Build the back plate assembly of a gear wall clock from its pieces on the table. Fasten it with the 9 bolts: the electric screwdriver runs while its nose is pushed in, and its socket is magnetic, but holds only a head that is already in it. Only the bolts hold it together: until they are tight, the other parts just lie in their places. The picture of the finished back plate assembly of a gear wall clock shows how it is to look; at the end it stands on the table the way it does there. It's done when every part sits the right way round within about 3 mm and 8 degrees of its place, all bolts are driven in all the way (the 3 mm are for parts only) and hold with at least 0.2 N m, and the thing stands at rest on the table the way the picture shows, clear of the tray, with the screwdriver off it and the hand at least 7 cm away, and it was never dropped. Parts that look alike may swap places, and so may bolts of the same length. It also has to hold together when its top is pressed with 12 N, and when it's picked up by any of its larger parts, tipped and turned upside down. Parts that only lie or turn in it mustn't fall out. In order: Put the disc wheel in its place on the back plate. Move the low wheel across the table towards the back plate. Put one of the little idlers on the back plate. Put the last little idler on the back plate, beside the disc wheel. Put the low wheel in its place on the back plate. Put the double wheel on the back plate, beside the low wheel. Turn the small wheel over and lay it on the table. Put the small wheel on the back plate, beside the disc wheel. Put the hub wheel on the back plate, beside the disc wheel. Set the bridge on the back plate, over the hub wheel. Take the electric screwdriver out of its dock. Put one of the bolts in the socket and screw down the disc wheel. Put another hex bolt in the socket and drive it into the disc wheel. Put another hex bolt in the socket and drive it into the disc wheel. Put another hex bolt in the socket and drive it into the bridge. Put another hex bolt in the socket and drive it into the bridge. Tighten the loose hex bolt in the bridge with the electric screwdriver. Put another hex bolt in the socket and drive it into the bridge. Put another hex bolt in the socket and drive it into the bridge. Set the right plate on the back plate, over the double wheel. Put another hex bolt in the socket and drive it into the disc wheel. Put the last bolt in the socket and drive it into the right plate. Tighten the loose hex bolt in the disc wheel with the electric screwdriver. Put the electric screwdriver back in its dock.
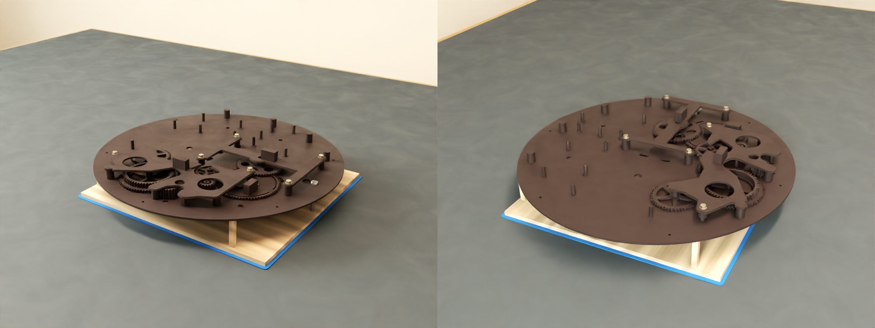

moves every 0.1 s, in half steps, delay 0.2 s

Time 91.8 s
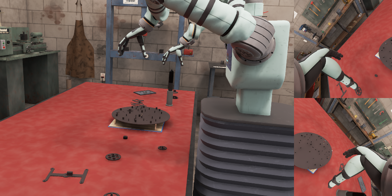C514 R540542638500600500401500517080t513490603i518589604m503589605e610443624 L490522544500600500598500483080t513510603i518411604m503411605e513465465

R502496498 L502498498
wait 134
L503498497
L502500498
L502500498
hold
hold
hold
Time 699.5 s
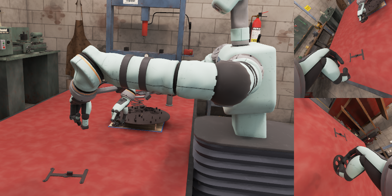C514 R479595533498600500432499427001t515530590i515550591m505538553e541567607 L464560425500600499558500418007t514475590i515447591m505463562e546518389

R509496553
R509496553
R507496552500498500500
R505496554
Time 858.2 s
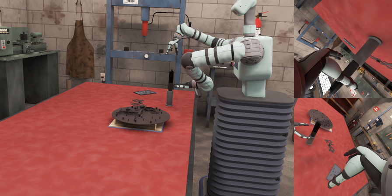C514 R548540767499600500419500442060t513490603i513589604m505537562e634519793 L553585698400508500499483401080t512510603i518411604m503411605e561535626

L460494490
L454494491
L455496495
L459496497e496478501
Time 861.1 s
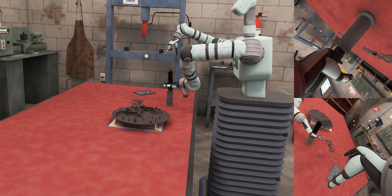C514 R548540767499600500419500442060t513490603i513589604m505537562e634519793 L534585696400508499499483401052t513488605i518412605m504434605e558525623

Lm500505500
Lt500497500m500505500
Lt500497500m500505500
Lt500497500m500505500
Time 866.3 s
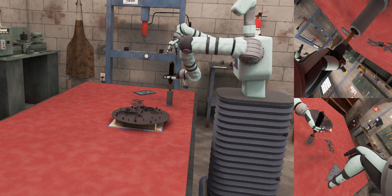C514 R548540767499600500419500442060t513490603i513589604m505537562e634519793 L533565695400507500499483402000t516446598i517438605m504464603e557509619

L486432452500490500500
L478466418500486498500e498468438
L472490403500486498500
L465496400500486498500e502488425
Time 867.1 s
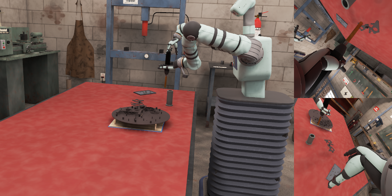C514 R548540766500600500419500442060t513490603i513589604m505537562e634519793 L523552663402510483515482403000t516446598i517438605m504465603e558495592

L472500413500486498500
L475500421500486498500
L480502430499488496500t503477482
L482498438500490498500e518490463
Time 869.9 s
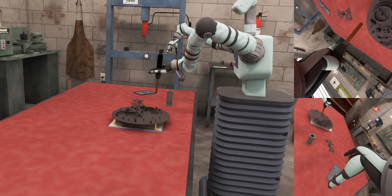C514 R548540766499600500419500442060t513490603i513589604m505537562e635518793 L511552629407512466532480407000t516443597i517437605m504466602e568491568

Lt502477481
hold
B504495500
Lm501510494 B511486500
L499498504 B520475500
Lt503476480 B527465500
Li500508499 B532458500
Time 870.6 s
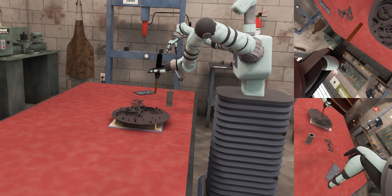C514 R545539771499600501419500442060t513490603i513589604m505537562e630519799 L508552633407512466532480407000t516443597i517437605m504466602e564492575

B535455499
B535456499
Li500507500 B532460500
B527466500
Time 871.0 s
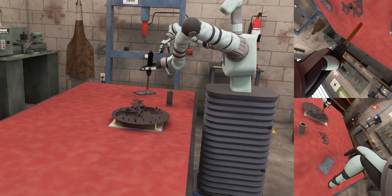C514 R533541795500600500419500442060t513490603i513589604m505537562e619519821 L496553658407512466531479407000t516443597i517438605m504466602e552492596

B520475500
Li500509499 B511486500
hold
hold
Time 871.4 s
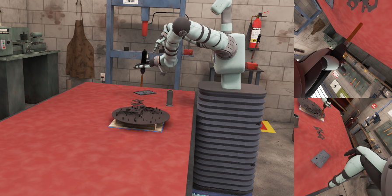C514 R526541808500600500419500442060t513490603i513589604m505537562e613518833 L489553670407512466532479407000t516443597i517437606m504466602e546491608

Li500508499m501511493
hold
hold
Lm501510494
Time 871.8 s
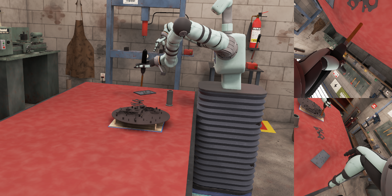C514 R527539806499600501419500442060t513490603i513589604m505537562e613518833 L490552669407512466532480407000t516444597i517437605m504467601e546492608

hold
hold
hold
hold
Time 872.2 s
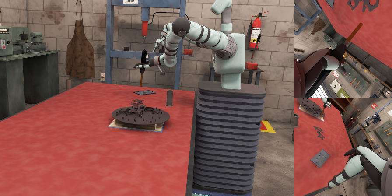C514 R526540807500600500419500442060t513490603i513589604m505537562e613518833 L489552670407512466531479407000t516444597i517437605m504467601e546492609

hold
hold
Lt502476480
hold
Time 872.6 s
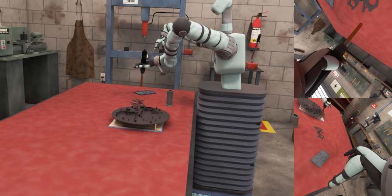C514 R526540807500600500419500442060t513490603i513589604m505537562e613519833 L489552669407512466532480407000t516444597i517437605m504467601e546492608

hold
hold
hold
hold
hold
hold
hold
hold
hold
Lt503476480
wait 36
Lm501510493
hold
hold
Lm501509495
hold
hold
hold
Lm501510494
hold
hold
hold
R502498498t500501500i499498500
R496508490500498500500t500507501i499493501
R488522480500496500500t500510499i500489496
R481536471500488500500t500512494i500485489
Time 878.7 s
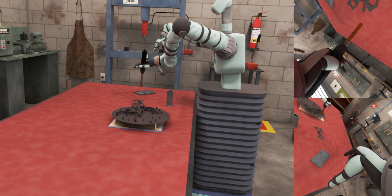C514 R526540807500600500419500442059t513491603i513587604m505537562e612519833 L489552669407512466532480407000t516444597i517438605m504467601e546492608

R474546466500480500500t500513487i500487487
R469556461500474502500t500510488i500490491
R468564453500472502500t500511492i501490497
R465566451500470500500t500510497i501491499
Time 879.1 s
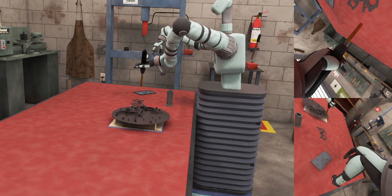C514 R521550800500600500426500433033t513507596i513569593m505537562e604528830 L489552669407512466532480407000t516444597i517438605m504467601e546492608

R462566452500468500500t501510499i502488500
R462568454500468502500t501510500i501488500
R464566453500468502500t501507500i501495500
R464566455502470502500t501505500i501495500
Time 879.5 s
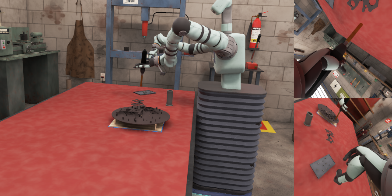C514 R512566790500600500444500417016t514518591i514557592m505537562e592538822 L489552669407512466532480407000t516444597i517438605m504467601e546492608

R464566457502472502500t500506500
R469560461500474502500t500498499i500497499
R471552462500476502500t500503497i501492496m500500498
R476542465500480502500t501511494i502486492m500500497
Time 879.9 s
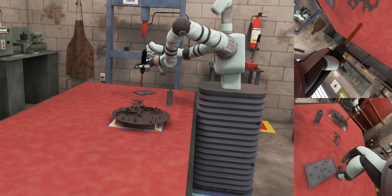C514 R504581780500600500465500406004t514526591i515550592m505536562e580545809 L489552669407512466532480407000t516443597i517438605m504467601e546492608

R481534471502484502500t502516492i503485490
R484528476502486502500t502512495i502492495m500500497
R489524482500488502500t500497503i498509504m500500503
R494512491m500500503
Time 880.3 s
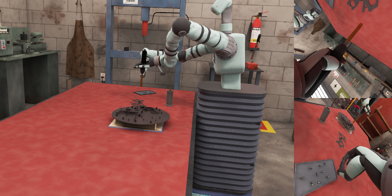C514 R498591773500600500480500402000t515532587i517541587m505536560e572547799 L489552669407512466532480407000t516443597i517438605m504467601e546492608

R500500498
hold
hold
hold
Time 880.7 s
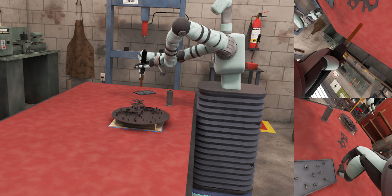C514 R496594772499600500484500401001t515529590i515549591m505536562e570547796 L489552669407512466532480407000t516443597i517438605m504467601e546492608

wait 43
Lm501510493
hold
Lm501510494
R507504507 Lm501509495
R513516518500504500500
R517526530500512500500
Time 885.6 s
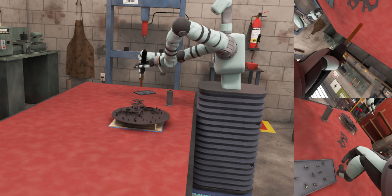C514 R496594772499600500484500401001t515529590i515550591m505537562e570547796 L489552669407512466532480407000t516443597i517438605m504467601e546492608

R519536539500520500500 Lm501510494
R521540543500522500500
R521538541500522500500
R516534536500520500500
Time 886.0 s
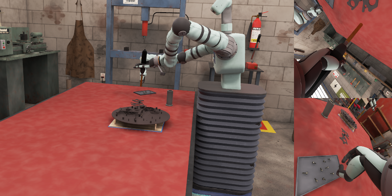C514 R499602779500600500473500404001t515529590i515550591m505537562e576552801 L489552669407512466531480407000t516443597i517438605m504467601e546492608

R513530528500518500500
R512526520502514500500
R511522514502510500500
R508512509500506500500
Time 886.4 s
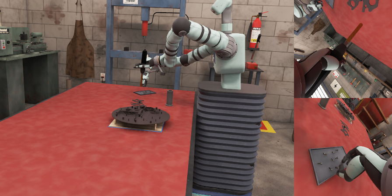C514 R502610786500600500459500409001t515529590i515550591m505537562e581555804 L489552669407512466531480407000t516443597i517438605m504467601e546492608

hold
hold
hold
Lm501510493
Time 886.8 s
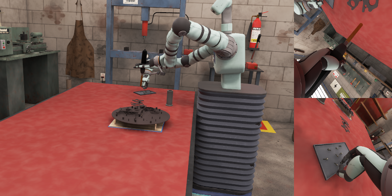C514 R503613788500600500456500410001t515529590i515550591m505537562e582556804 L489552669407512466531480407000t516443597i517438605m504468600e546492608

hold
hold
Lm501509495
hold
hold
hold
hold
Lm501510493
hold
Lm501510494
Lm501509495
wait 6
R506502499500496502500
R512508496500492502500
R512512496500492500500
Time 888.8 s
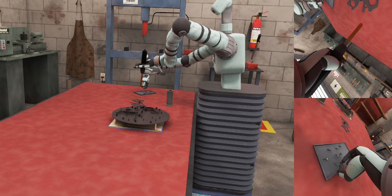C514 R503613788500600500456500410001t515529590i515550591m505537562e582556804 L489552669407512466532480407000t516443597i517438605m504467601e546492608

R510512496500494500500 Lm501510493
R506510497500496502500
R504508497 Lm501510494
R504504497 Lm501509495
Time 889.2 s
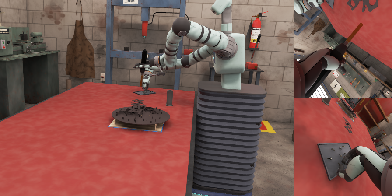C514 R505616788500600500461500408001t515529590i515550591m505537562e582558803 L489552669407512466532480407000t516443597i517438605m504467601e546492608

R502500500
R502498500
hold
Rt500502500i500499500
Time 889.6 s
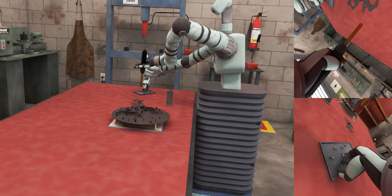C514 R505618787499600500462500408001t515529590i515550591m505537562e582558802 L489552669407512466532480407000t516443597i517438605m504467601e546492608

hold
R504498499t500505498i500496498m500500498
Rt501506498i501495498m500500497
R502498500
R502498500t500504499i500497499m500500497
Ri500497499
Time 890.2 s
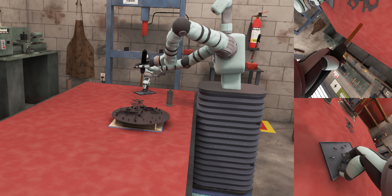C514 R505618787499600500462500408000t515534589i516546590m505537560e582558802 L489552669407512466532480407000t516443597i517438605m504467601e546492608

Rm500500497
Rt501504498i501496498
Rm500500497
Rt500504498
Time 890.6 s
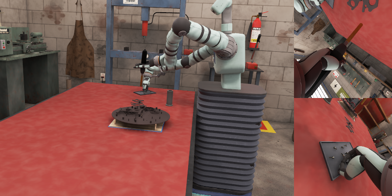C514 R505618787499600500462500408000t515534589i516546590m505537557e582558802 L489552669407512466532480407000t516443597i517438605m504467601e546492608

Rm500500498
Rm500501498 Lm501510493
hold
Lm501510494
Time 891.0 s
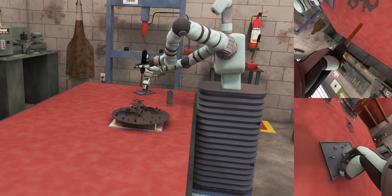C514 R505618787499600500462500408000t515534589i516546590m506537554e582558802 L489552669407512466532480407000t516443597i517438605m504467601e546492608

Lm501509495
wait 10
R504488497500498500500 L505494507
R503476495502496502500 L509492517
R507472483505488507500 L508498523503502495500
R514474461507480515500 L505508530507506491500
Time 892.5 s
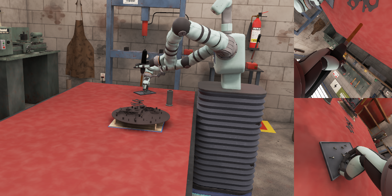C514 R505617787499600501463500407000t515534589i516546590m505538553e583558803 L490552670407512466532480407000t516443597i517438605m504467601e545492610

R521484442510472521500 L502516536510508486500
R529492428510466525500 L499520545513510484500
R533498417509460529500 L498526551515512481500e485508531
R534502409509458531500 L499532555517512479500
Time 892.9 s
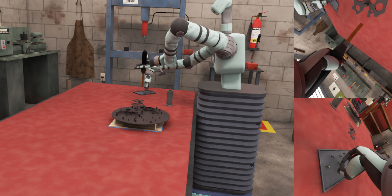C514 R508613778486599506479503402000t515534589i516546590m505538553e589561806 L490556678407521471526482405000t516443597i517438605m504467601e542493614

R534502409505458532500t501504498 L499536557516514477500
R533500416501458532500 L499538557516514477500
R532498422499460531500 L499538557517514479500e483526531
R529498430498466527500e515526483 L497540555517514479500
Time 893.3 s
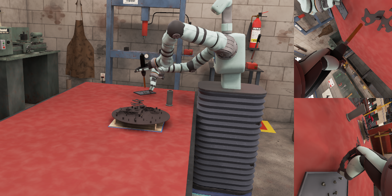C514 R514613758461592503509508401000t515535589i516546590m505538553e595568803 L489564691409538482515491402000t516443597i517438605m504467601e539497620

R522498440496470523500 L495546554516514477500
R515492447495472521500 L496544551517514479500
R517500455495476517500 L502552548515512481500
R514500461494482513500 L502550548513512482500m501509494
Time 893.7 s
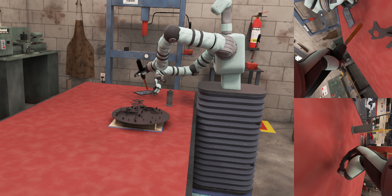C514 R518613743444582490533511406000t515535589i516546590m505538553e598573800 L487575704415553496505501400000t516443597i517438605m504467601e536505627

R512506474495486509500 L505548544513512484500
R510510484497490507500 L508540533512510486500
R507510493499494504500 L512532526508506488500
R504508497 L518526523
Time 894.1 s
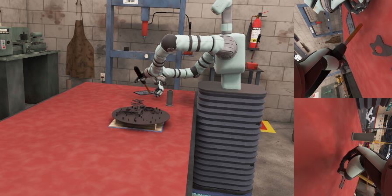C514 R521614735439576479544511411000t515535589i516546590m505538553e600576797 L488587714423563508498510401000t516443596i517438605m504468600e534517631

R502506498 L521520519502502500500
R502504498 L520516513e500518514
R502502498 L516512510
R502502500 L513508506m501508495
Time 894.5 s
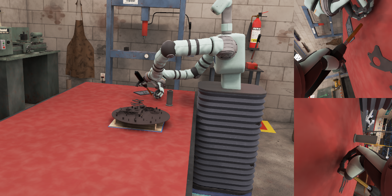C514 R521617735438575478545511412000t515535589i516546590m505538553e600577796 L491594719425565511496513401000t516443596i517438605m504468600e534523634

L511504502
R502498500
hold
hold
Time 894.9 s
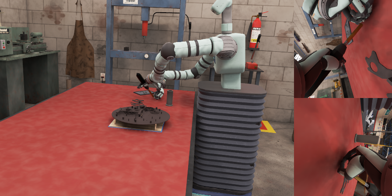C514 R521617735438575478545511412000t515535589i516546590m505538553e600577796 L493596720425565512496513401000t516443596i517438605m504468600e534524635

Ri500496499
hold
Rt501505498
Ri501496498
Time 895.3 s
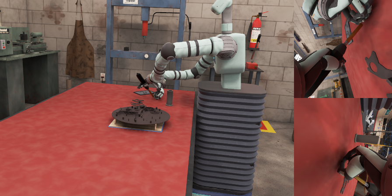C514 R521618735438575478545511412000t515534590i516545590m505538553e600577796 L493596720425565512496513401000t516443596i517438605m504468600e534524635

hold
Rt501506497
Ri501495498
hold
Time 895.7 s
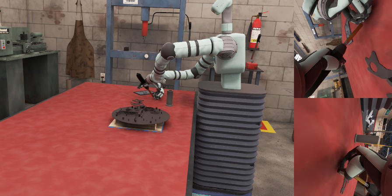C514 R521617735438575478545511412000t515535590i516545591m505538553e600577796 L493596720425565512496513401000t516443596i517438605m504468600e534524635

hold
hold
hold
hold
